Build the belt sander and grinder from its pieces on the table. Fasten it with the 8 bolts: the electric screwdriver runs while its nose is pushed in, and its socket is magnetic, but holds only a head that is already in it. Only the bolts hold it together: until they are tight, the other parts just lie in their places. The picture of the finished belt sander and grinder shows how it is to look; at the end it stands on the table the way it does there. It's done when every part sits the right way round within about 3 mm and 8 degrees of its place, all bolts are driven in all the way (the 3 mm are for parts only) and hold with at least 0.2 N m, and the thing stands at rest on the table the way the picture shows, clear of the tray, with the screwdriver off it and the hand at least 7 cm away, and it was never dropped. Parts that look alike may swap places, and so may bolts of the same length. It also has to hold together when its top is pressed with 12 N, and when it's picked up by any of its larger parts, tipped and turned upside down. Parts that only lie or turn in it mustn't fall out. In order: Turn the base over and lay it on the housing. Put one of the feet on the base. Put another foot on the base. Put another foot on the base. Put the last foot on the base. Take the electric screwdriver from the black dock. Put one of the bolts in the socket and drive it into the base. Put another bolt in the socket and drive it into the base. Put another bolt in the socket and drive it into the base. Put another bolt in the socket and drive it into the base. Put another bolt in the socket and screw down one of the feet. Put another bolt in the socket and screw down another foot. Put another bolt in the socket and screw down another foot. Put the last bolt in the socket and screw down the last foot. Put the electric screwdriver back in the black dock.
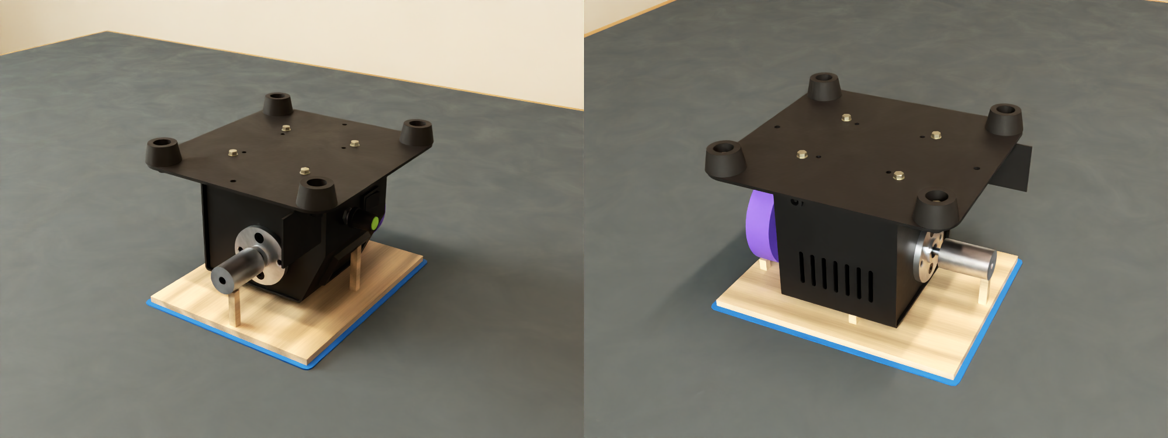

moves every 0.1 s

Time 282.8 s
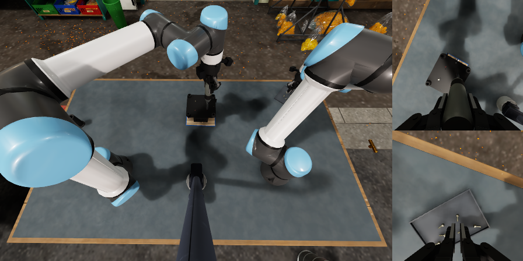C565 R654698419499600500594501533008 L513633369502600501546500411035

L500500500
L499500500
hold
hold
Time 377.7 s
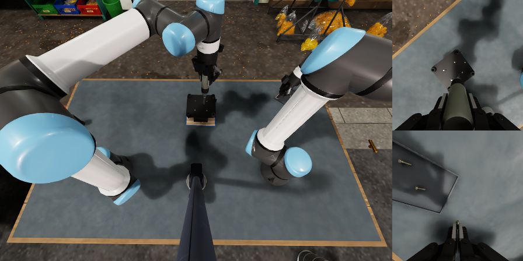C565 R627693404470594485474477406002 L510626373501600500580499439035

R485498497492516505500 L512499503500489499500
R485498496491515505500 L512500502500489499500
R485497495491515505500 L512501503500489500500
R485497496490515505500 L511501504500489500500
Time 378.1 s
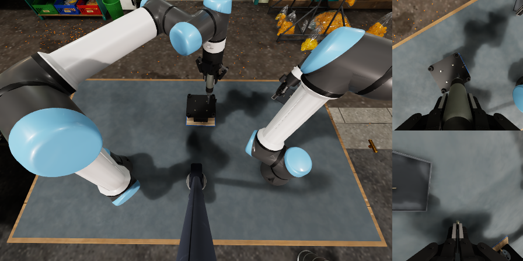C565 R621692402461590481458464417002 L515627374501600500588499452035

R485497496490515505500 L511500504500489500500
R485497497490514504500 L512499504500489500500
R485497497489514504500 L512499504500489500500
R484497497489514504500 L512499504500489500500
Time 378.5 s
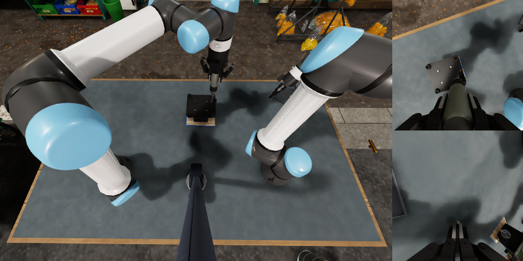C565 R614690400450583477442448437002 L520627376501600500595499469035

R485498496489514504500 L511499504500489499500
R485498497488514504500 L511500504500489499500
R484498497487513504500 L512500504500489500500
R484498497487513503500 L512500504500489500500
